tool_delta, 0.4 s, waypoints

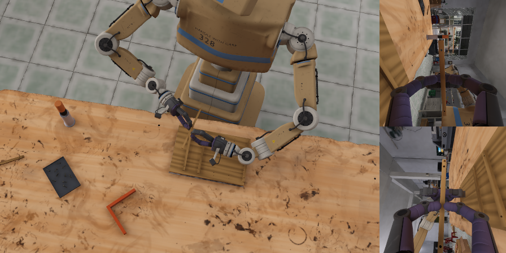R 43 1604 626, 62 0 -78, 0 100 0, 3, tips 0 -11 130, 0 9 130. L 39 1603 600, -92 0 39, 0 -100 -1, 20, tips 0 19 130, 0 -18 131. Base. Camera 1742, 2 93 37, 100 -2 0

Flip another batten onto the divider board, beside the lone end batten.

R500500500500500500497t500504498i500495497 L500499514501499500500t500500500i500500500 B500500500
